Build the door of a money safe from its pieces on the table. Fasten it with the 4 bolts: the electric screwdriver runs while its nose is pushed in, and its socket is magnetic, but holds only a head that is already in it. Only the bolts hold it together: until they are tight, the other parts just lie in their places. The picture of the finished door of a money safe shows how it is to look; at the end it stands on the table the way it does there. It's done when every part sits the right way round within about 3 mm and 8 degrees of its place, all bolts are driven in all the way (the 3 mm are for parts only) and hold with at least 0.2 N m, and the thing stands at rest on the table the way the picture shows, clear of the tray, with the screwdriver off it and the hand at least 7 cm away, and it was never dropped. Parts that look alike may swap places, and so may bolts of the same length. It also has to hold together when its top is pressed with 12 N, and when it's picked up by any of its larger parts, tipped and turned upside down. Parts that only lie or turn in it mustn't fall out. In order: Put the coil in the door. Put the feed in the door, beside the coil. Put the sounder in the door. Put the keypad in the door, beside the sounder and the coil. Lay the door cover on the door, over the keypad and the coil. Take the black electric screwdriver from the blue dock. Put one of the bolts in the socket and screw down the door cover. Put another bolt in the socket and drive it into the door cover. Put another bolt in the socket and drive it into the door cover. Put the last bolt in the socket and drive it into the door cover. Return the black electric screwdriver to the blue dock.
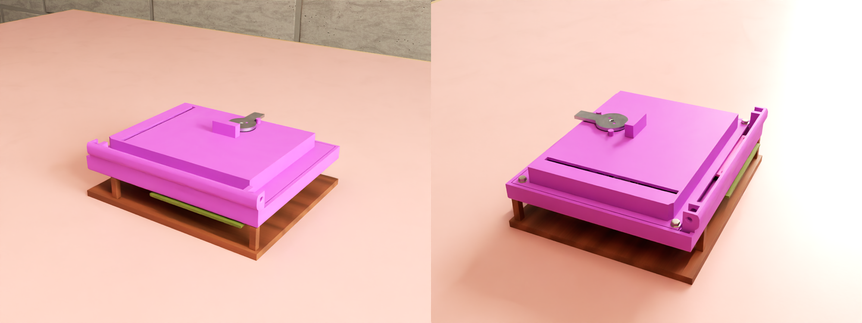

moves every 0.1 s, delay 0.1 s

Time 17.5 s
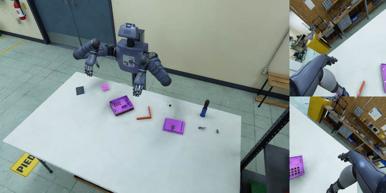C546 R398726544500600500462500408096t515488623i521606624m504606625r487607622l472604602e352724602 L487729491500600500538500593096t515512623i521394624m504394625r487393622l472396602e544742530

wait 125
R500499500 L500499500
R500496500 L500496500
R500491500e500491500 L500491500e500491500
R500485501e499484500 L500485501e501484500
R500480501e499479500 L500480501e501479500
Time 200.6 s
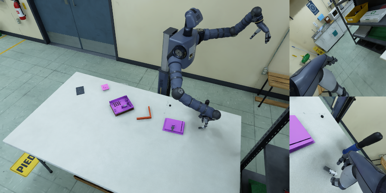C546 R622808468501599484496516599027t515518624i515576625m507543574r490541566l479539559e560729479 L736683586500600500420500560096t515512623i521394624m504394625r487393622l472396602e712696651

R498516506
R499515505
R499512502
R499508502
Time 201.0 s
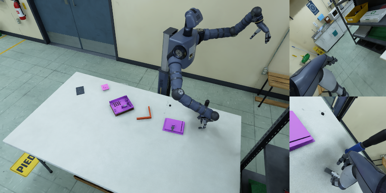C546 R622814470500599484496516599027t515518624i515576625m507543574r490541566l479539559e560731480 L736683586500600500420500560096t515512623i521394624m504394625r487393622l472396602e712696651

R499503503
R500500504
R500500505
R500500505
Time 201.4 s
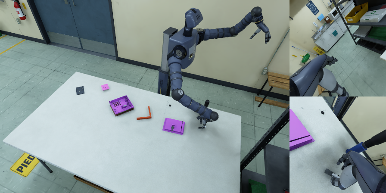C546 R622816472501599484496516599027t515518624i515576625m507543574r490541566l479539559e560732480 L736683586500600500420500560096t515512623i521394624m504394625r487393622l472396602e712696651

R500499504
R500500504
R499500504
R499500504
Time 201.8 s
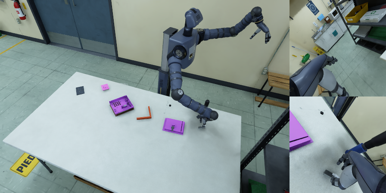C546 R622816473501599484496516599027t515518624i515576625m507543574r490541566l479539559e560732480 L736683586500600500420500560096t515512623i521394624m504394625r487393622l472396602e712696651

R500499505t500501500
R500496503t500510500i500492500
R500492500t500512500i500489500
R501487499t500509500i500490500
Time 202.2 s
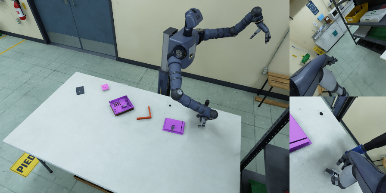C546 R622814475500599484496516599019t515523624i515572625m507543574r490541566l479539559e559732480 L736683586500600500420500560096t515512623i521394624m504394625r487393622l472396602e712696651

R502483498t500503500i500498500
R502484497t501507498i501494498m500500498r500500498l500500498
R501488497t501511497i501491498m500500497r500500497l501500497
R501493498m500500497r500500497
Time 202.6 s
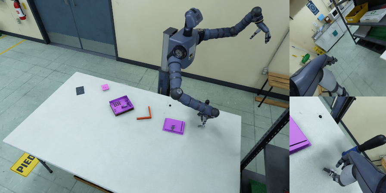C546 R622808474501599484496516599006t516532623i516563624m507543573r490541565l479539558e558729479 L736683586500600500420500560096t515512623i521394624m504394625r487393622l472396602e712696651

Rm500500497r500500497l501501497
R500500500t500503499i500497499m500500497r500500497
Rt499490503i499507502m499500502r500500502l500500502
Rt499490503m499501504r500500502l500499502
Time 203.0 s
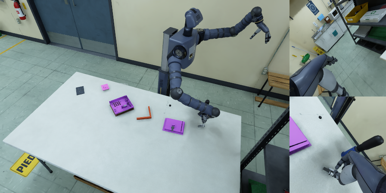C546 R623807473501599484496516599000t516539621i517557623m507543569r490541561l479540555e558729479 L736683586500600500420500560096t515512623i521394624m504394625r487393622l472396602e712696651

Rr500500502
Ri499502501m500500502r500500502l500500502
Rm500500502l500500502
Rr500500502
Rl500500501
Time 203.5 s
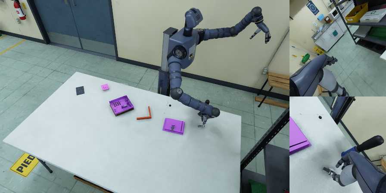C546 R623807473501599484496516599009t515530624i515565626m506544574r490540565l479539559e558729479 L736683586500600500420500560096t515512623i521394624m504394625r487393622l472396602e712696651

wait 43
R498503499500499500500
R494507498500498500500
R491512498500497500500
R489515497500497500500
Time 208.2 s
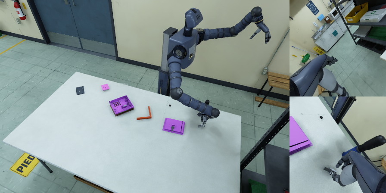C546 R621808473501599484495516599010t515529624i515565626m506544574r490540566l479539559e557729479 L736683586500600500420500560096t515512623i521394624m504394625r487393622l472396602e712696651

R491515498500497500500
R495513498
R498511498
R499509498
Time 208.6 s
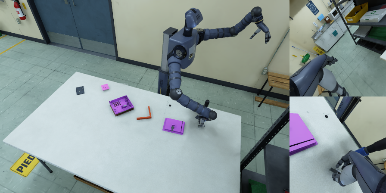C546 R618815472501599485491516598010t515529624i515565626m506544574r490540566l479539559e557731480 L736683586500600500420500560096t515512623i521394624m504394625r487393622l472396602e712696651

R500507499e503500500
hold
hold
hold
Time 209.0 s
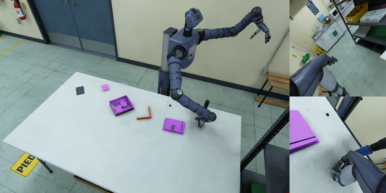C546 R618818471501599484491516598010t515529624i515564626m506544574r490540566l479539559e558732480 L736683586500600500420500560096t515512623i521394624m504394625r487393622l472396602e712696651

Rt500505500i501494500
hold
Ri501494500
Rt500504500i500494500
Rt500504500i500494500
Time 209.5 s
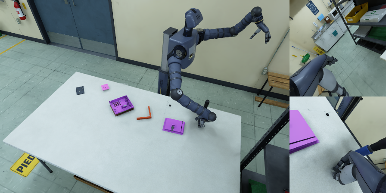C546 R618818471501599484491516598003t515533624i516559626m506544575r490540566l479539559e558732480 L736683586500600500420500560096t515512623i521394624m504394625r487393622l472396602e712696651

Rt500502499i500496498
Rt500507498i501493497m500500498r500500499l500500499
Rt501511496i502490495m500500497r500500497l500500497
Rt501512496i502490496m500500497l501500497
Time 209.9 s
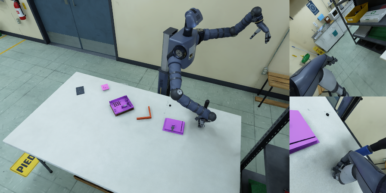C546 R618818471501599484491516598001t515534625i516557626m506544574r490540565l479539559e558732480 L736683586500600500420500560096t515512623i521394624m504394625r487393622l472396602e712696651

Rt501512496i502489496m500500497r500500497
Rm500500497r500500497l501501498
Rm500500497l500500498
Rm500500497r500500497l500500498
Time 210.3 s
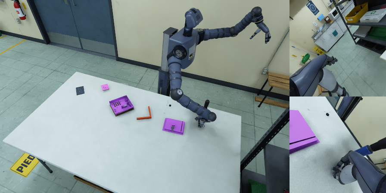C546 R618818471501599484491516598000t515535624i516557625m506544570r490540562l479539556e558732480 L736683586500600500420500560096t515512623i521394624m504394625r487393622l472396602e712696651

Rm500500497l500500498
Rm500500497r500501497l500501498
Rm500500497l500501498
Rm500500497
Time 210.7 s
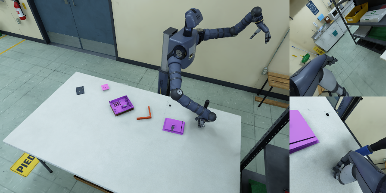C546 R618818471501599484491516598000t515535624i516557625m506544566r490541559l479540553e558732480 L736683586500600500420500560096t515512623i521394624m504394625r487393622l472396602e712696651

Rm500500497r499501498l500501499
Rm500501498l500501499
Rr499501499
Rr500501499
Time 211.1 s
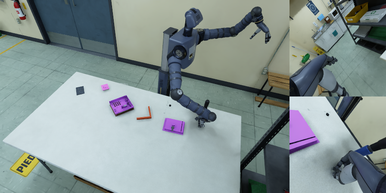C546 R618818471501599484491516598001t515535624i516557625m506545563r490542556l478542551e558732480 L736683586500600500420500560096t515512623i521394624m504394625r487393622l472396602e712696651

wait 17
Rt502511496
hold
Rt502511497
hold
hold
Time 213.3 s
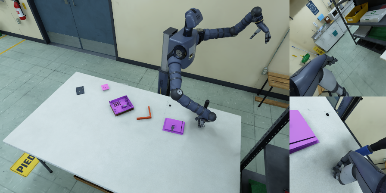C546 R618818471501599484491516598001t515535624i516557625m506545563r490543556l478542551e558732480 L736683586500600500420500560096t515512623i521394624m504394625r487393622l472396602e712696651

hold
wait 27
Rt501512496
hold
hold
